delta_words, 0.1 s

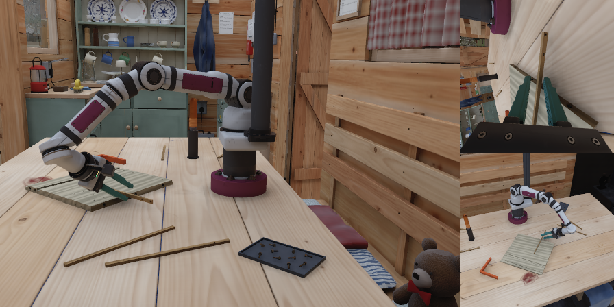R -273 353 1080, 46 58 67, -33 81 -48, 24. Camera 1149, 1 22 98, 100 -2 0

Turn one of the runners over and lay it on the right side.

R up 3 away 1 tipnear 7 tipleft 6
